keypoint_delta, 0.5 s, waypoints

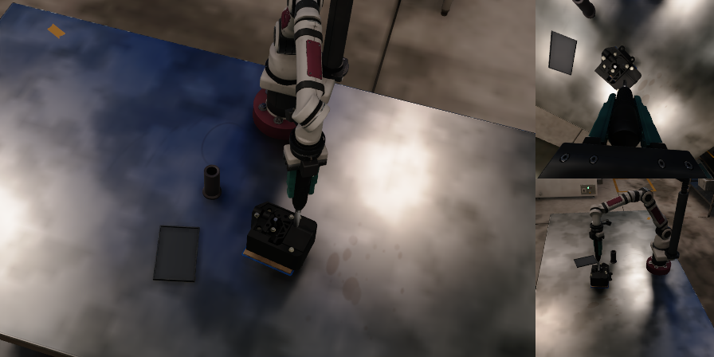R 138 1306 955, 1 100 0, 97 -1 23, 32. Camera 1568, 4 80 60, 100 -5 0

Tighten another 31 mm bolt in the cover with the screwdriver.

R492520457530500505470500491
